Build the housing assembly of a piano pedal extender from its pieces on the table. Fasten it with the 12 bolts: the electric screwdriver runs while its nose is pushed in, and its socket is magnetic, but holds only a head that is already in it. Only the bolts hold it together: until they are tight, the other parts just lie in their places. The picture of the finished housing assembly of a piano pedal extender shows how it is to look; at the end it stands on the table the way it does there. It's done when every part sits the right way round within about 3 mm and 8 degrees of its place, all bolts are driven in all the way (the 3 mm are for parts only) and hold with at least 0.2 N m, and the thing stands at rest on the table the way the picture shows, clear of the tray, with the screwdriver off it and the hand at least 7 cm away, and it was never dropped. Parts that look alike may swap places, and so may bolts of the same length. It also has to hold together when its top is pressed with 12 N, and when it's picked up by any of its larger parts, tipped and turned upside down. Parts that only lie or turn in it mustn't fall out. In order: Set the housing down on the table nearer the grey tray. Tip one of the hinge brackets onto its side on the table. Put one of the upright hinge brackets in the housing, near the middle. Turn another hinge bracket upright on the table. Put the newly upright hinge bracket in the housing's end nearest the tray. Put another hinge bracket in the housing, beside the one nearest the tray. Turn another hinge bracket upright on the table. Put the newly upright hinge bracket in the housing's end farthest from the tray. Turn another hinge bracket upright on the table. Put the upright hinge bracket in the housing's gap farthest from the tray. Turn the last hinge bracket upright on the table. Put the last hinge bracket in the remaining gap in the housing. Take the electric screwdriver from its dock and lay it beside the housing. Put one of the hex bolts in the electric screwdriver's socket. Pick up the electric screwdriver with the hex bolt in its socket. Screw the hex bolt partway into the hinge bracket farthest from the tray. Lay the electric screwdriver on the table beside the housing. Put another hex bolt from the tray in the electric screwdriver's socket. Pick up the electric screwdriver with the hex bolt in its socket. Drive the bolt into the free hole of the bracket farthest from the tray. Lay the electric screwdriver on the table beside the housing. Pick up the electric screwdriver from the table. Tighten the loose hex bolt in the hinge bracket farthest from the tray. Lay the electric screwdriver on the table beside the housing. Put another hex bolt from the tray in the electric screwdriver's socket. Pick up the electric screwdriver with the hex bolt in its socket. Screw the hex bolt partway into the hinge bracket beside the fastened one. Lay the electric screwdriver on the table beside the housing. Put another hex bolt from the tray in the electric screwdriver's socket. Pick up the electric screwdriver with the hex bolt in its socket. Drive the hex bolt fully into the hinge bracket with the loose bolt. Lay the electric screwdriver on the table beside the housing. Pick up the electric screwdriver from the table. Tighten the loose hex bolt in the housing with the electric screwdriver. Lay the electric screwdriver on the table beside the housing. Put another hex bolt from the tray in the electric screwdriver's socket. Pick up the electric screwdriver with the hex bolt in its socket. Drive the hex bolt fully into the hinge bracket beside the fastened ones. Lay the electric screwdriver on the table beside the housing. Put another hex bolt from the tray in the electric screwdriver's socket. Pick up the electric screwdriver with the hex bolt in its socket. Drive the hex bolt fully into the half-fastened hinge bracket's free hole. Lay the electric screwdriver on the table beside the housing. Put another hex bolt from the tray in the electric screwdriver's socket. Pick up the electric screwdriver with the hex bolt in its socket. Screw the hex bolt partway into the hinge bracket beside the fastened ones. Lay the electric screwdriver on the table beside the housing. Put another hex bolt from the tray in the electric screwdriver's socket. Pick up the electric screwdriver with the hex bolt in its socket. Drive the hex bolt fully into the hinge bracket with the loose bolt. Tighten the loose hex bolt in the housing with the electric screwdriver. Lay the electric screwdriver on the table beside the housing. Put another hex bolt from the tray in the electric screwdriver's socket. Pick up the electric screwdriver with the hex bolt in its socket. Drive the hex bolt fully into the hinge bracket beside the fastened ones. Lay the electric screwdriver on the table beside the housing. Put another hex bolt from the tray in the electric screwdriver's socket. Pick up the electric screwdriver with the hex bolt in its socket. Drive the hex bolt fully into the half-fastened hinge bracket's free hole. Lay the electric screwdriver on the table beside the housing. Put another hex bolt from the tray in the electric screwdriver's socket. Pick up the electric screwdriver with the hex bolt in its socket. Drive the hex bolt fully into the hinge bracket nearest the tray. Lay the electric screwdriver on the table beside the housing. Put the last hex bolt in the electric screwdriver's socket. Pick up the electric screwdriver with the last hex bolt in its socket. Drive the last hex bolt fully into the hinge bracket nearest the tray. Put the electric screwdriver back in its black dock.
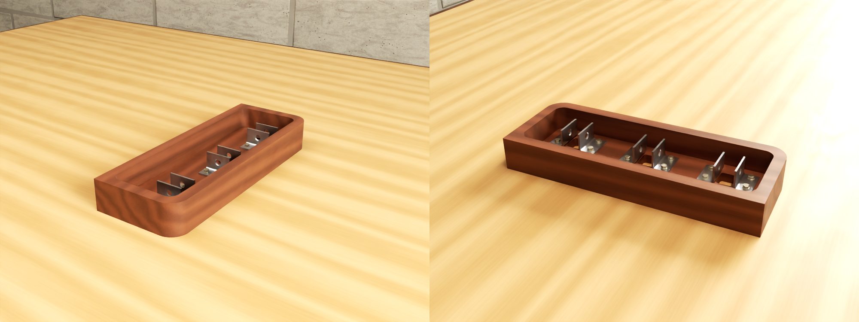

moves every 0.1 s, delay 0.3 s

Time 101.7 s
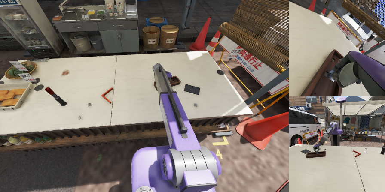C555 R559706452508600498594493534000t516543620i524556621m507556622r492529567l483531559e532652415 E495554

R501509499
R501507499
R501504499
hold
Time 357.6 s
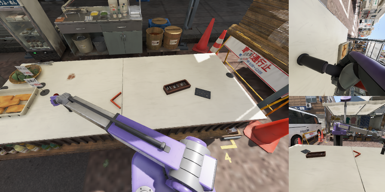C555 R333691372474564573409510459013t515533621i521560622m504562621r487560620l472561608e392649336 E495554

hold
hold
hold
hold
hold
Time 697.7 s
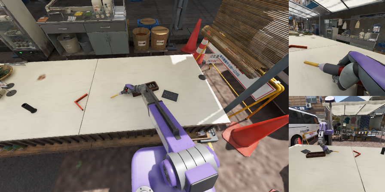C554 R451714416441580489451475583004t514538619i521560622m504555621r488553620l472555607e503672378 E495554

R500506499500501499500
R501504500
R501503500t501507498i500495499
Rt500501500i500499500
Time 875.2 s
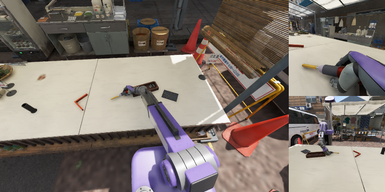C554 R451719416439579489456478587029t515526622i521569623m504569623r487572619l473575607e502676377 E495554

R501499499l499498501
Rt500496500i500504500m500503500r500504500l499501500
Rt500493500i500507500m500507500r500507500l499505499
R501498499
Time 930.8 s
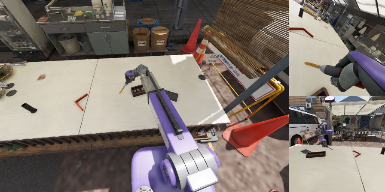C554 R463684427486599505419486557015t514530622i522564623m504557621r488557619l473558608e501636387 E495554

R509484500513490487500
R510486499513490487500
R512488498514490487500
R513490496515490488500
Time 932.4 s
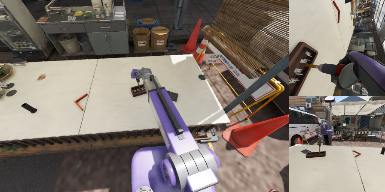C554 R484677429521574564402513517005t518538619i521559622m504557621r488557619l473558608e507631371 E495554

Rt498506498
hold
hold
hold
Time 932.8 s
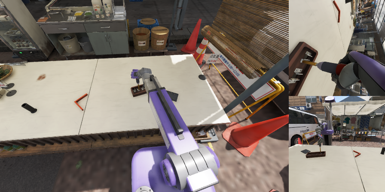C554 R484677429521574564402513517001t518540619i521557621m504555621r488555619l473557607e507631371 E495554

Rt498506498
hold
hold
hold
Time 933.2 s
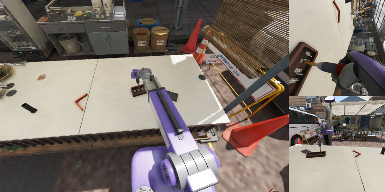C554 R484677429521574564402513517002t518540619i521557622m504555621r488555619l473557607e507631371 E495554

hold
Rt498507497
hold
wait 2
Rt498506498
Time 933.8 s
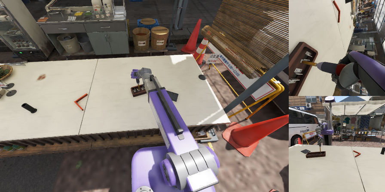C554 R484677429521574564402513517002t517539619i521557622m504555621r488555619l473557607e507631371 E495554

hold
hold
hold
hold
hold
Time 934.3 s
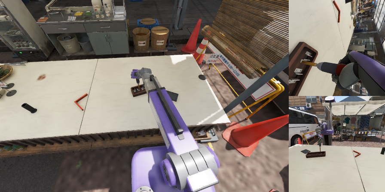C554 R484677429521574564402513517002t516539619i521557622m504555621r488555619l473557607e507631371 E495554

hold
hold
hold
Rt498507497
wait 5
Rt498506498
hold
hold
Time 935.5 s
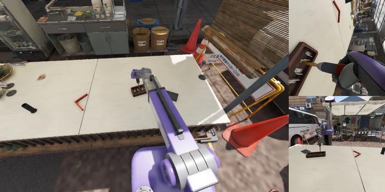C554 R484677429521574564402513517002t516539619i521557621m504555621r488555619l473557607e507631371 E495554

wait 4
R501499500500500501500
R502500503499500503500
R503501506499500504500
R504502508499500505500
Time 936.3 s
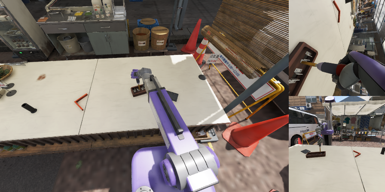C554 R484677429521574564402513517002t515539619i521557621m504555621r488555619l473557607e507631371 E495554

R504503507500500504500
R503505504
R501506500
R501506499
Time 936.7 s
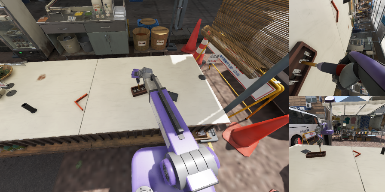C554 R484678432518575564402509517002t515539619i521557621m504555621r488555619l473557607e509632373 E495554

R501505498
R501503499
hold
R501499499
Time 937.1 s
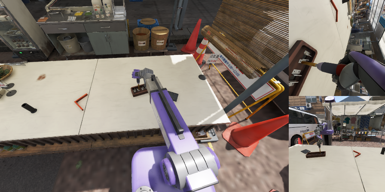C554 R484680433516575564402507517002t515539619i521557621m504555621r488555619l473557607e510635374 E495554

hold
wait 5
Rt498507497
hold
hold
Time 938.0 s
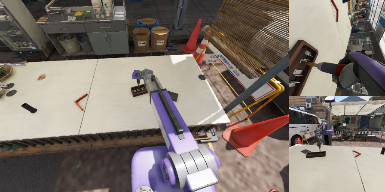C554 R484682433516575564402507517002t515539619i521557621m504555621r488555619l473557607e510636374 E495554

hold
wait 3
Rt498506498
hold
hold
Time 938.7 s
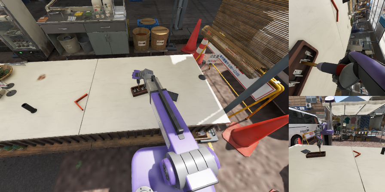C554 R484682433516575564402507517002t515539619i521556621m504555621r488555619l473557607e510636374 E495554

Rt498507498
hold
hold
Rt499507497
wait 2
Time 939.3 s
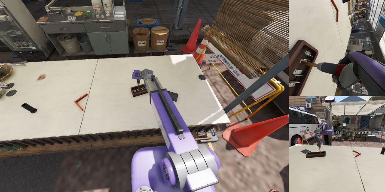C554 R484682433516575564402507517003t514538620i521556621m504555621r488555619l473557607e510636374 E495554

hold
hold
hold
hold
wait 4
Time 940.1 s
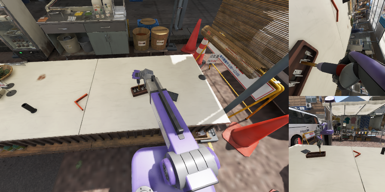C554 R484682433516575564402507517002t514539619i521556621m504555621r488555619l473557607e510636374 E495554

hold
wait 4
Rt502507498i500496499
R500497499
hold
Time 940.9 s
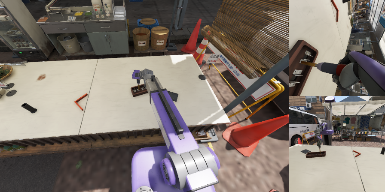C554 R484682433516575564402507517002t514539619i521556621m504555621r488555619l473557607e510636374 E495554

R501496499
R501495499
R501494499
hold
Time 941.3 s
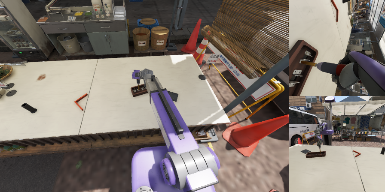C554 R484682433516575564402507517003t516538620i521557622m504555621r488555619l473557607e510636374 E495554

R501496499
hold
hold
hold
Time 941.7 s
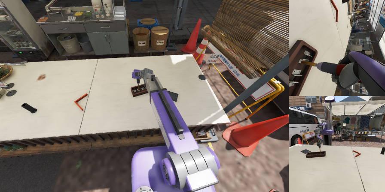C554 R484680433516575564402507517003t516539620i521557622m504555621r488555619l473557607e510635374 E495554

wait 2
R501496498
R501486498
R499476498498501501500
R489473500493504503500
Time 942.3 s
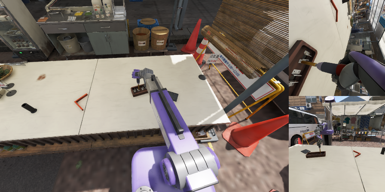C554 R484680433516575564402507517003t516539620i521557622m504555621r488555619l473557607e510635374 E495554

R480478502489507505500
R476487505486510507500
R480495506485511508500
R485500506485511509500
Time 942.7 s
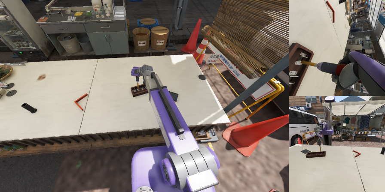C554 R482673432516579559402506519003t516538620i521557622m504555621r488555619l473557607e509629375 E495554

R488502505485511510500
R490504503486511511500
R491506502486511511500
R492508501486511511500
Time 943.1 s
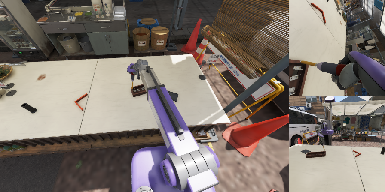C554 R474672434515590541405501533003t516538620i521557622m504555621r488555619l473557607e502624382 E495554

R493510500487510512500
R494511498488510512500
R495513497488511513500
R495515496488511513500
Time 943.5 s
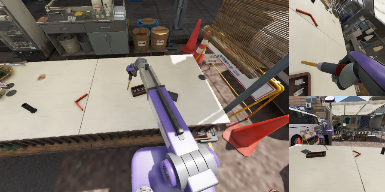C554 R470676435506597522412496546003t516538620i521557622m504555621r488555619l473557607e500625389 E495554

R495516495488511513500
R495517492489511514500
R495519490490511515500
R494521487490511515500
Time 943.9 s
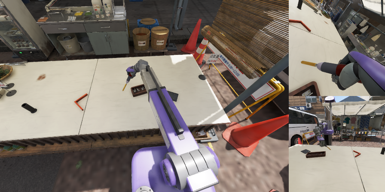C554 R467682433492600506420490559003t516538620i521557622m504555621r488555619l473557607e502631392 E495554

R493524485490511515500
R491526483491511515500t501508497
R489528483492511515500
R485530481493511515500
